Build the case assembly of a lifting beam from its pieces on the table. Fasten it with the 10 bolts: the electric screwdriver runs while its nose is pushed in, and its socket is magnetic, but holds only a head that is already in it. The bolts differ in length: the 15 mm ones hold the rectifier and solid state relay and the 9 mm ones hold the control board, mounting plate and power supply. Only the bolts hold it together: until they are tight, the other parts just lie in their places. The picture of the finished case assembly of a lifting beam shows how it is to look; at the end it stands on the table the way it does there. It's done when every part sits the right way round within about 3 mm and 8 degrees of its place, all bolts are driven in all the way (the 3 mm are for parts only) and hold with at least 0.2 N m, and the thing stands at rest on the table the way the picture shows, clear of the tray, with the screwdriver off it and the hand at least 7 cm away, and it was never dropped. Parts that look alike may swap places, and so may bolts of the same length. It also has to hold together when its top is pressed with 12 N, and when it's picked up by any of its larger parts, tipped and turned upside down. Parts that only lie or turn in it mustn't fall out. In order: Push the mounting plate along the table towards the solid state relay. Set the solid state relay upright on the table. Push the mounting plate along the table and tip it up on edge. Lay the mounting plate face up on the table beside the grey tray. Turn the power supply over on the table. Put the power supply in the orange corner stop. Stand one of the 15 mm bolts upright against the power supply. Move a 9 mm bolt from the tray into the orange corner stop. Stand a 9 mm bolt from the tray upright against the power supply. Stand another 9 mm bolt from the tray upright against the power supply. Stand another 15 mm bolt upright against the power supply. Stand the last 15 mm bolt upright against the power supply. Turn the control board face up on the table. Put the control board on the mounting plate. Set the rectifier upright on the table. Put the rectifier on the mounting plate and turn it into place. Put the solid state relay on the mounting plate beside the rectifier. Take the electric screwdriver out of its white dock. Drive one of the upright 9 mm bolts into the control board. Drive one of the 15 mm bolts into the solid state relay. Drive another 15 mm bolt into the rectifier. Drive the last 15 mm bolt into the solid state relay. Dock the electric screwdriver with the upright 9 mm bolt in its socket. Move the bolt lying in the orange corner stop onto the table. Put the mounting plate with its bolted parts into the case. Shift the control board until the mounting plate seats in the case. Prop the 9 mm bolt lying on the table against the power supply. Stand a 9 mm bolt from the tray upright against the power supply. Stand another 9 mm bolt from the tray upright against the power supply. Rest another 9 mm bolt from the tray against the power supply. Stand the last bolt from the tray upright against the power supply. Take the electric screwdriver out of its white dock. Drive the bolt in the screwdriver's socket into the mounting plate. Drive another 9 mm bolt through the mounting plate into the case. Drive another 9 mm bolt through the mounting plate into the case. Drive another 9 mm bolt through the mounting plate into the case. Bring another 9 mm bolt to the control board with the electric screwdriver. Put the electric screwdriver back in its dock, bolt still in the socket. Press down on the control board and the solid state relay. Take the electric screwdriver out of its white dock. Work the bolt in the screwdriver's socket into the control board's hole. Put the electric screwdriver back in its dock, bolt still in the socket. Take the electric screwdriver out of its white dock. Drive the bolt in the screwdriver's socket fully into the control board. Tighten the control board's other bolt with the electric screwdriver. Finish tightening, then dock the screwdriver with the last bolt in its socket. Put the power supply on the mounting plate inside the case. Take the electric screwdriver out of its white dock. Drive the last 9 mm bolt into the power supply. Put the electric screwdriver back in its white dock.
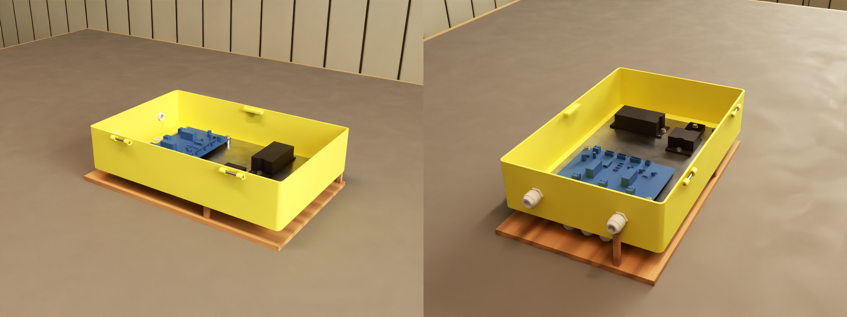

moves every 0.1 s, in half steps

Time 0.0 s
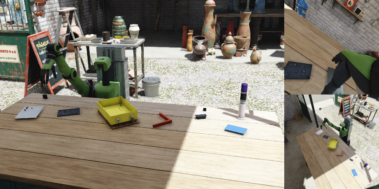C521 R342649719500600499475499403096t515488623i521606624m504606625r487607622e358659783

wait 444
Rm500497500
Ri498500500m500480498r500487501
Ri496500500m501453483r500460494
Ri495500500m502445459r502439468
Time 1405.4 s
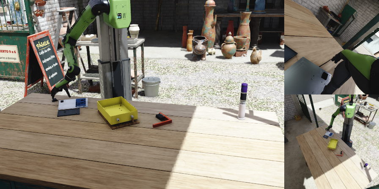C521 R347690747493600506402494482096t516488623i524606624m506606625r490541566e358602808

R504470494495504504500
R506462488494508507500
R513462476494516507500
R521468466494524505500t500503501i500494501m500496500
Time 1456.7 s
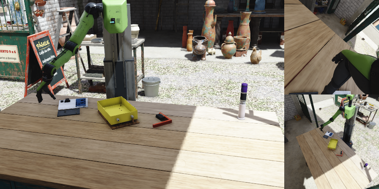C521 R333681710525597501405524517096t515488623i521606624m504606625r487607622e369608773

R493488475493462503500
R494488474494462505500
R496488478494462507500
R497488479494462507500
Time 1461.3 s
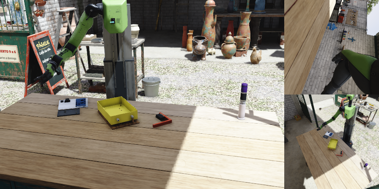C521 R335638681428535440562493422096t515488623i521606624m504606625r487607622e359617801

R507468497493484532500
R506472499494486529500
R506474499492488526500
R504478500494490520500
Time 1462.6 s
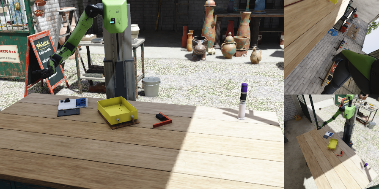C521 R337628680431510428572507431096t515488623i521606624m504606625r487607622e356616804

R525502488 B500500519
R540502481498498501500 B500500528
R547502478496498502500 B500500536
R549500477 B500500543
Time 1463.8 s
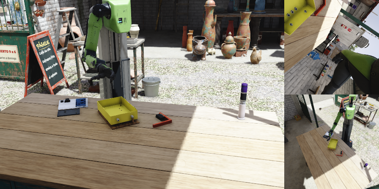C521 R445629648474506404596506474096t515488623i521606624m504606625r487607622e404623767

R523500502 B500500586
R518500505 B500500587
R511500504 B500500588
R506500504 B500500587
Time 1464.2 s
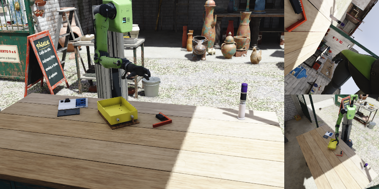C521 R497629655500505400600506500096t515488623i521606624m504606625r487607622e427624759

R501500502 B500500585
R496500500 B500500583
R488500497 B500500579
R481500493 B500500574
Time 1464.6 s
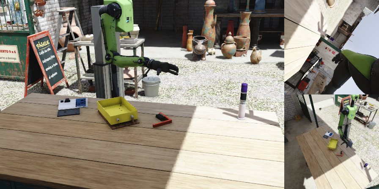C521 R539629672523505403597506523096t515488623i521606624m504606625r487607622e446623756

R477498489500502500500 B500500569
R473498486 B500500564
R472500482 B500500558
R470500479502502499500 B500500551
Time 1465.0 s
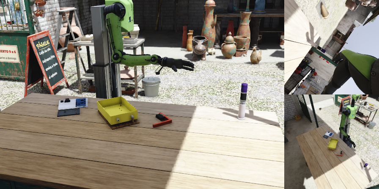C521 R564629688540505409591506540096t515488623i521606624m504606625r487607622e458623755

R467498472 B500500544
R463498469501502502500 B500500535
R461498465501502502500 B500500527
R461498463501502502500 B500500518
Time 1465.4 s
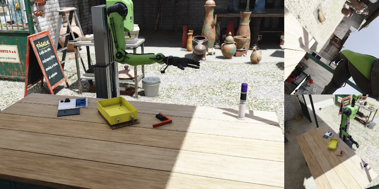C521 R573628695548506413587506549096t515488623i521606624m504606625r487607622e461620751

R461500463502502504500 B500500510
R462498462502504504500 B503500503
R469498466 B511500500
R479498474503502501500 B523500499
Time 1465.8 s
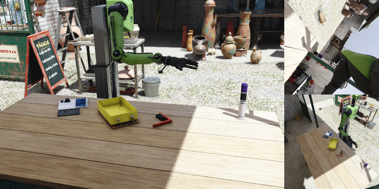C521 R569628689548508413587507549096t515488623i521606624m504606625r487607622e458617744

R492504484 B535500499
B546500500
R507504497 B555500500
B562500499
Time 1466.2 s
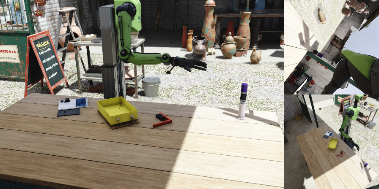C521 R585628683548509413587506548096t515488623i521606624m504606625r487607622e473616738

R501500497 B566500499
B568500499
B568500499
B565500499
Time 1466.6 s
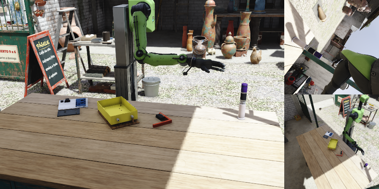C521 R612628675548509413587507548096t515488623i521606624m504606625r487607622e500616731

B560500500
R499498503 B552500500
B543500500
B531500499
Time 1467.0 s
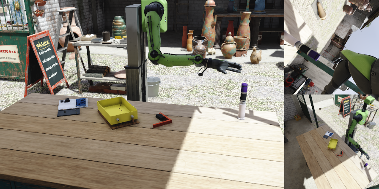C521 R634629669547510412587507548096t515488623i521606624m504606625r487607622e521616725

B519500500
B507500502
R501496511 B501500511
R516498525497498499500 B499500521
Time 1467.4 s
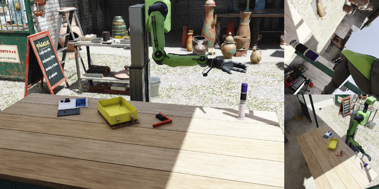C521 R639628669548509413587507549096t515488623i521606624m504606625r487607622e527616724

R532500536496498497500 B500500525
R529504524 B500500517
R500502496500500500500
R472498473501502502500
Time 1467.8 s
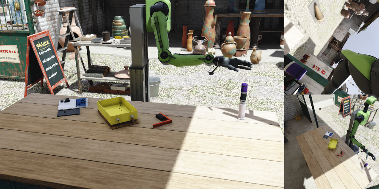C521 R651629679553508416584507554096t515488623i521606624m504606625r487607622e535618728

R465496468503502501500
R479498479
hold
R503500501
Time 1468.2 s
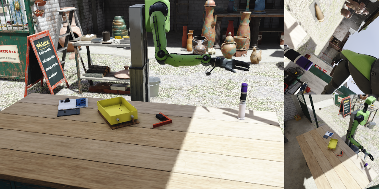C521 R646628674552509415585506553096t515488623i521606624m504606625r487607622e531616724

hold
hold
hold
R501500502
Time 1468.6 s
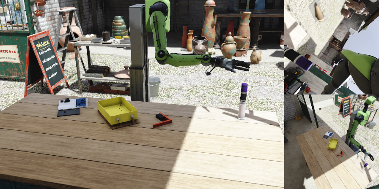C521 R646628674552509415585506553096t515488623i521606624m504606625r487607622e531616724

R501500502
R501500497
R499500489
R499498489500502500500
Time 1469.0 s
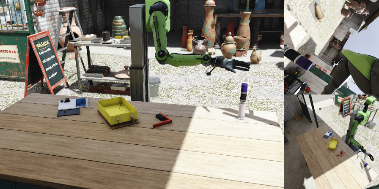C521 R646628674552509415585506553096t515488623i521606624m504606625r487607622e531615724

hold
hold
hold
hold
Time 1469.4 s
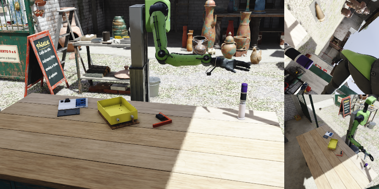C521 R646628673552509415585507552096t515488623i521606624m504606625r487607622e532615724

hold
R500506500
R500516500e500516500
R501530502e500534500
R500544500e499548498
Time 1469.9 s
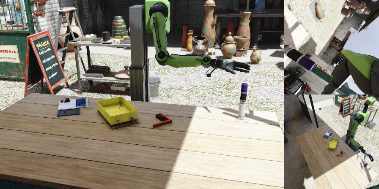C521 R646631673552509415585507552096t515488623i521606624m504606625r487607622e532618724

R500554500e499556498
R500562500e499564498
R501568502e499572498
R500568500e498578496
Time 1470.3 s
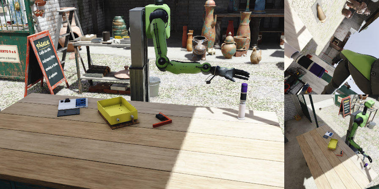C521 R646644673552509415585507553096t515488623i521606624m504606625r487607622e532629725

R500566500e496582491
R500558500e493582490
R498550501e491578486
R498536501e491568486
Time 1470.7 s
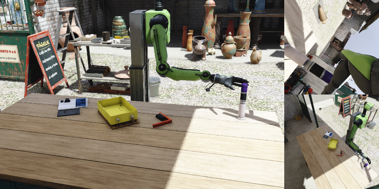C521 R646657673552510415585507553096t515488623i521606624m504606625r487607622e533640726

R500522500e493552486
Re494534487
hold
hold
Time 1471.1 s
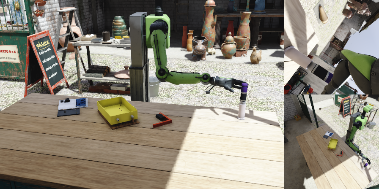C521 R646659673552509415585507552096t515488623i521606624m504606625r487607622e532647724

hold
hold
hold
hold
hold
